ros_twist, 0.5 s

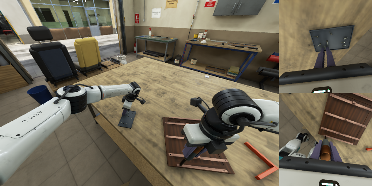R 328 -151 937, 0 0 -100, 25 -97 0, 30. L 581 222 781, -1 34 -94, -100 -2 0, 9. Base. Camera 154 17 1342, 77 15 -62, 20 -98 0

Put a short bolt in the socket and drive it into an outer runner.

right_twist: {linear: {x: 0.000, y: -0.001, z: -0.011}, angular: {x: 0.00, y: 0.00, z: 0.00}}
right_gripper: {position: 0.000}
left_twist: {linear: {x: 0.000, y: 0.001, z: -0.007}, angular: {x: 0.00, y: 0.00, z: 0.00}}
left_gripper: {position: 0.000}
cmd_vel: {linear: {x: 0.000, y: 0.000}, angular: {z: 0.000}}
